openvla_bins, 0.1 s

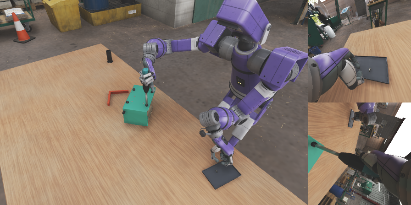R -76 -82 962, -69 68 -25, 69 52 -50, 0, tips 65 96 78, 21 32 78, 5 29 72, -11 24 53. L 300 282 932, -14 88 45, -87 -33 38, 3, tips 18 -34 106, 18 -60 108, 6 -43 74, -10 -40 66. Base. Camera 845, 0 -76 -65

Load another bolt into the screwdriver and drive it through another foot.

128 128 128 128 128 128 0 128 128 128 128 128 128 128 128 128 128 128 128 128 128 128 128 128 128 7 128 128 128 128 128 128 128 128 128 128 128 128 128 128 128
